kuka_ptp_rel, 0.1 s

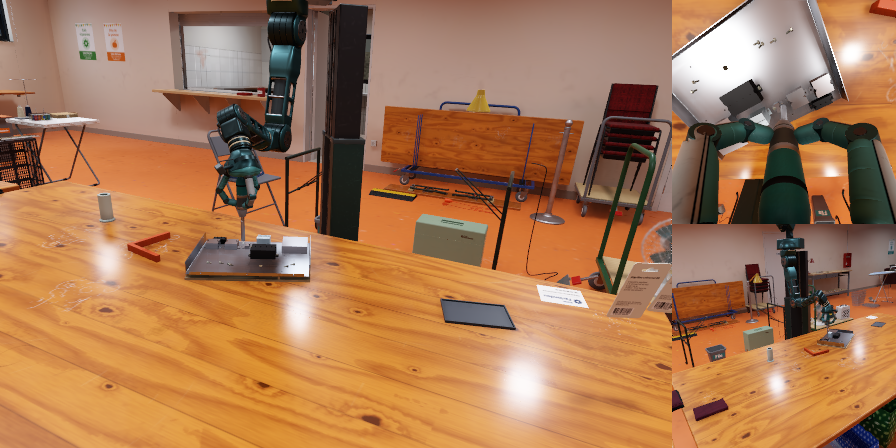R joints -59 7 108 31 -89 131, 229 350 137, 2 1 -100, 40 -92 0, 24, tips 0 -21 136, 18 11 136, -16 9 135. Torso joints 747. Base. Camera 199 1485 494, -19 -92 -34, -98 19 5

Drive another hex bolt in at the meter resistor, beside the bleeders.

PTP_REL {A1 0.06, A2 0.05, A3 -0.72, A4 0.04, A5 0.54, A6 -0.39}
GRIP(9.0)
